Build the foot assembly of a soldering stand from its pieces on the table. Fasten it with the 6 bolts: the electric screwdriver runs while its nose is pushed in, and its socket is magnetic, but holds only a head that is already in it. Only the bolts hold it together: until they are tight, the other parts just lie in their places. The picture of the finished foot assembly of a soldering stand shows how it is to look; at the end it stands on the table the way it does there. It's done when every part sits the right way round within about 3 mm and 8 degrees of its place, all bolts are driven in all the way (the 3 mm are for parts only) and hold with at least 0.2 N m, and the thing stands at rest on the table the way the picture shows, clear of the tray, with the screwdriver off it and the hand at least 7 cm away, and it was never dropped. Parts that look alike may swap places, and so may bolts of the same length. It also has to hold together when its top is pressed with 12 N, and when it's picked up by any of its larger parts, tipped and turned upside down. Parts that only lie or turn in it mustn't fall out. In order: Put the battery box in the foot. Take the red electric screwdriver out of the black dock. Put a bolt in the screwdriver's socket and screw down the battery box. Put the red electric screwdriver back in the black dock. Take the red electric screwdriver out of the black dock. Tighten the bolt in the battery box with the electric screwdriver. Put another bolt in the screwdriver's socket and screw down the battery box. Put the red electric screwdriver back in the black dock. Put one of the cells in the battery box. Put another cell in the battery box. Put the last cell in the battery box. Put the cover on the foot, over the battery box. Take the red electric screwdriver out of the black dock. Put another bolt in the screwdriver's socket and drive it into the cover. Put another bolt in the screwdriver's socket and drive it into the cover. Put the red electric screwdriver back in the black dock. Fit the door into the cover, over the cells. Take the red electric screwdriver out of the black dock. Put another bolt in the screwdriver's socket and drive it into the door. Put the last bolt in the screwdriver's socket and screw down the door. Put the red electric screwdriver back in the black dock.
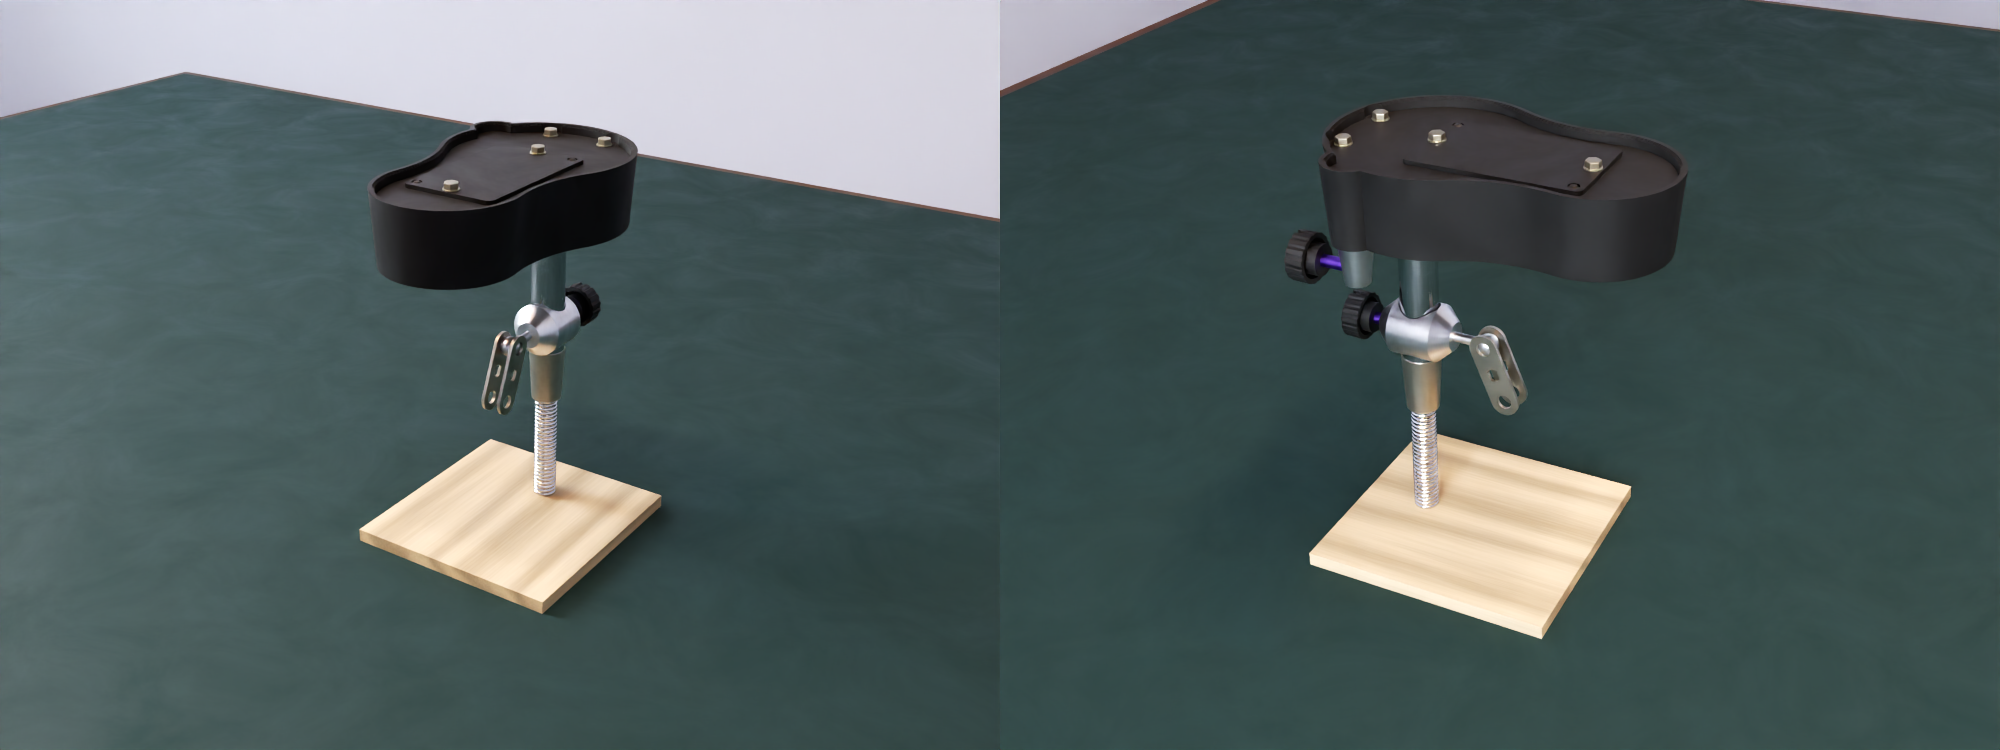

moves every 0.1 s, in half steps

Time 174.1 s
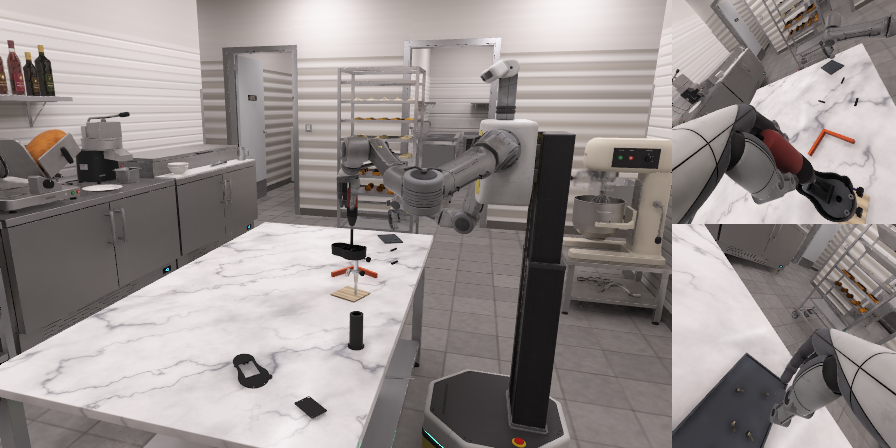C514 R574662839500600501474499597003t517537622i519565624m507547580r489544572e646630759 L514589646501600506524506403026t515470634i527425636m507430635r489432631e558560544

Lt510460482
Lt510460482
Lt510460482
Lt510460482
L502496501t510460482
L504498502t510460482
L503500503t510460482
Lt510460482
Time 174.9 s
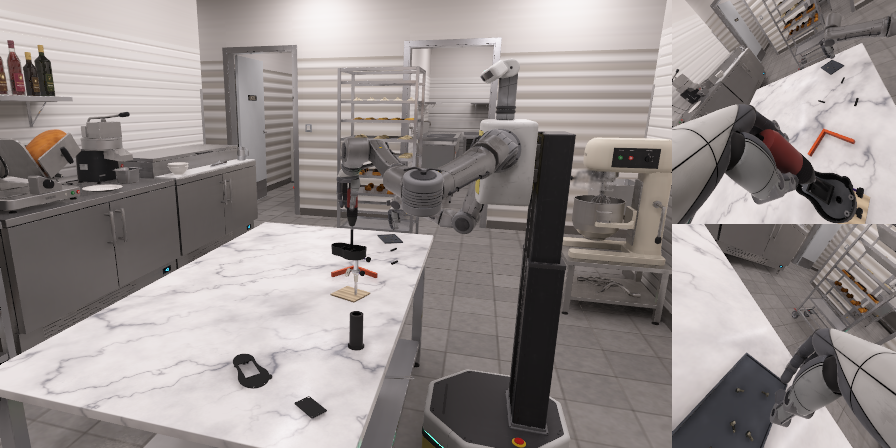C514 R574662839500600501474499597003t517537622i519565624m507547580r489544572e646630759 L514590647501600506524505403026t515470634i527425636m507430635r489432631e558560544

L502498501t510460482
L502500501t510460482
Lt510460482
L502500501t510460482
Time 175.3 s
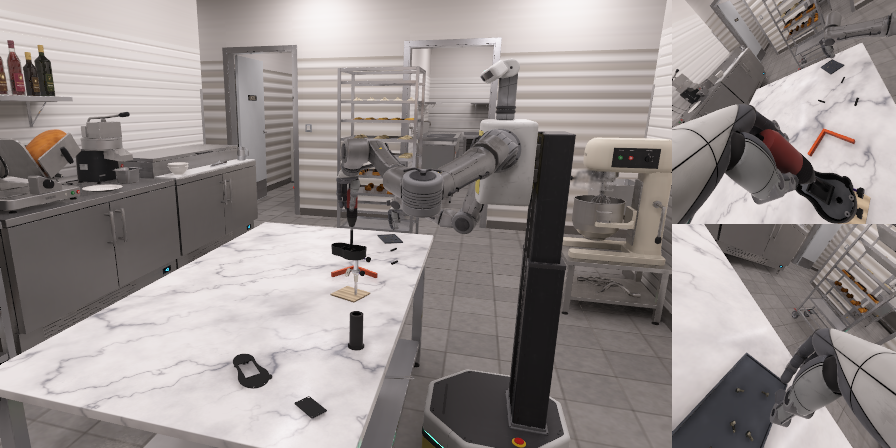C514 R574662839500600501474499597003t517537622i519565624m507547580r489544572e646630759 L514591647501600506524506403026t515470634i527425636m507430635r489432631e558560545

L503500499t510460482
L503500499t510460482
Lt510460482
Lt510460482
Lt510460482
Lt510460482
Lt510460482
Lt510460482
Lt510460482
L503498499t510460482
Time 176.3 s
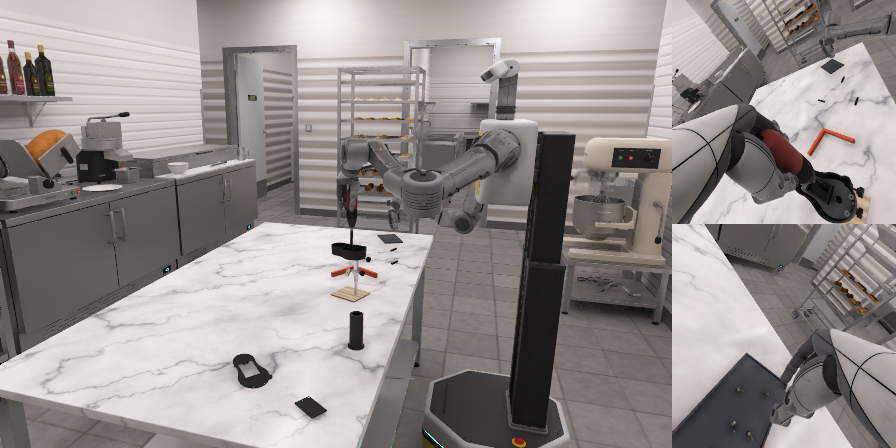C514 R574662839500600501474499597003t517537622i519565624m507547580r489544572e646630759 L514591647501600506524506403026t515470634i527425636m507430635r489432631e558561545

L504500500t510460482
L504500500t510460482
L504500500t510460482
L503500499t510460482
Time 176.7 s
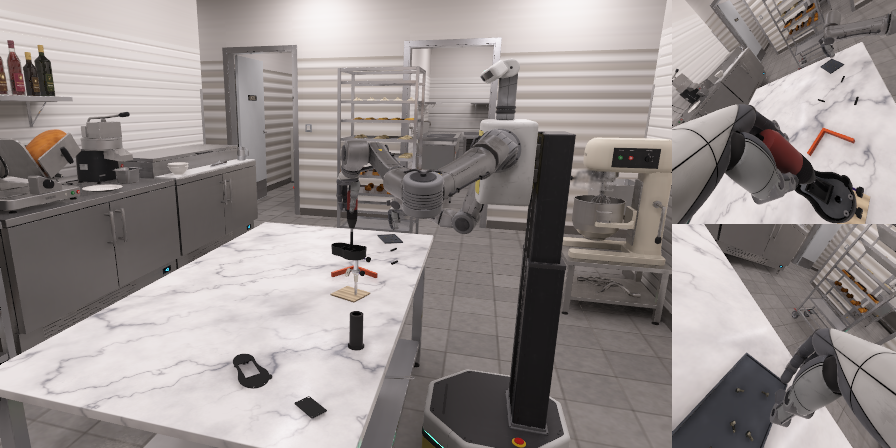C514 R574662839500600501474499597003t517537622i519565624m507547580r489544572e646630759 L514592647501600506524506403026t515470634i527425636m507430635r489432631e558561544

Lt510460482
Lt510460482
Lt510460482
Lt510460482
Lt510460482
Lt510460482
Lt510460482
L502498501t510460482
Lt510460482
L503500499t510460482
L503500499t510460482
Lt510460482
L502502501t510460482
Lt510460482
L503502499t510460482
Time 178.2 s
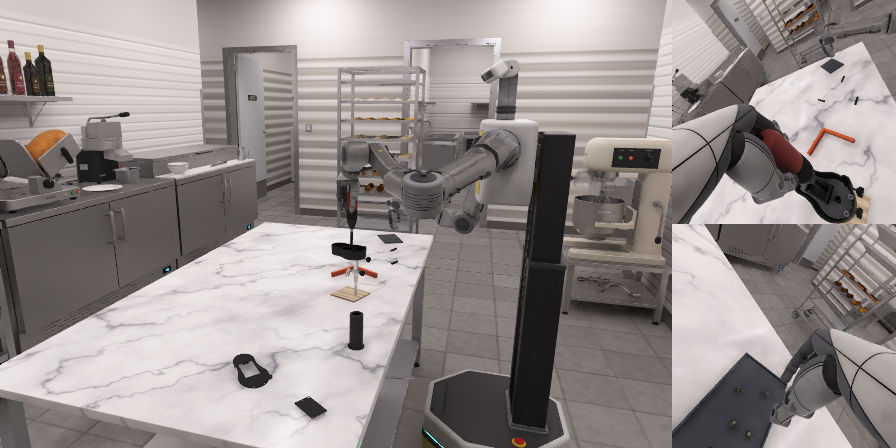C514 R574662839500600501474499597003t517537622i519565624m507547580r489544572e646630759 L514593647501600506524506403026t515470634i527425636m507430635r489432631e558562545

Lt510460482
Lt510460482
Lt510460482
Lt510460482
Lt510460482
Lt510460482
Lt510460482
Lt510460482
Lt510460482
Lt510460482
L503502499t510460482
Lt510460482
Lt510460482
L503504499t510460482
Lt510460482
L503504499t510460482
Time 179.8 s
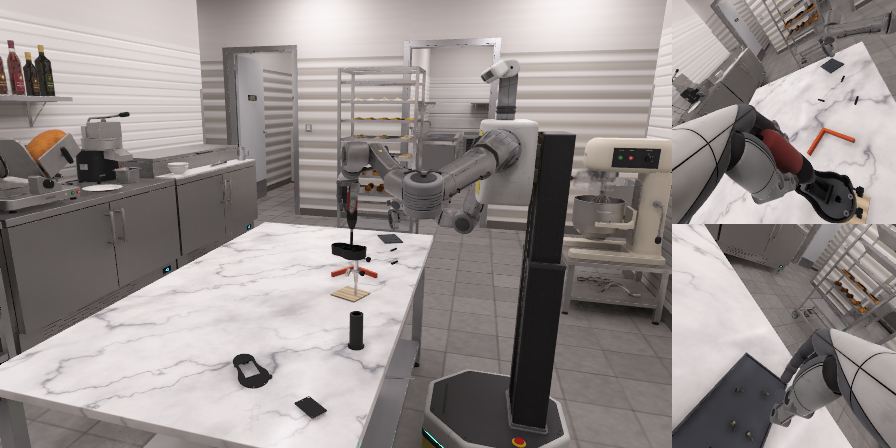C514 R574662839500600501474499597003t517537622i519565624m507547580r489544572e646630759 L514593647501600506524506403026t515470634i527425636m507430635r489432631e559562544

Lt510460482
L503504499t510460482
Lt510460482
Lt510460482
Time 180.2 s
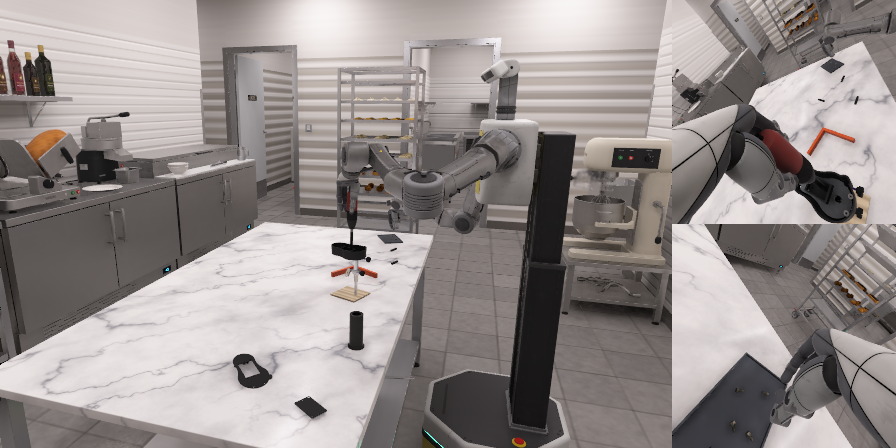C514 R574662839500600501474499597003t517537622i519565624m507547580r489544572e646630759 L514593647501600506524506403026t515470634i527425636m507430635r489432631e559562544

Lt510460482
Lt510460482
Lt510460482
Lt510460482
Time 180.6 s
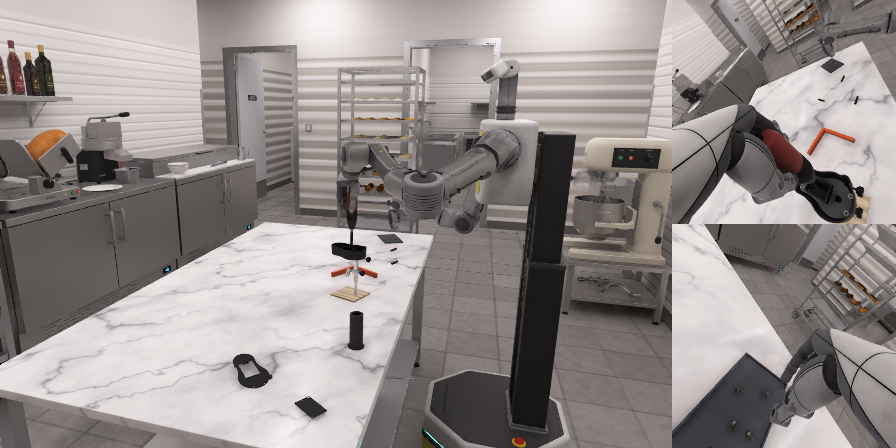C514 R574662839500600501474499597003t517537622i519565624m507547580r489544572e646630759 L514593647501600506524506403026t515470634i527425636m507430635r489432631e559562544

Lt510460482
Lt510460482
Lt510460482
Lt510460482
